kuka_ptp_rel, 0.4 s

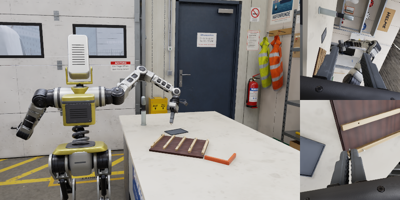R joints 124 34 102 93 32 68 17, 80 -589 868, -35 25 -90, -78 45 43, 6. L joints 22 29 -10 111 -65 71 35, 400 73 971, 0 -100 0, 0 0 100, 40. Torso joints 308. Base. Camera -1454 -123 1301, 96 -20 -17, -20 -98 0

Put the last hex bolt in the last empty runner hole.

R: PTP_REL {A1 7.97, A2 8.65, A3 -3.42, A4 -5.10, A5 -3.59, A6 6.19, A7 -13.59}
R: GRIP(0.0)
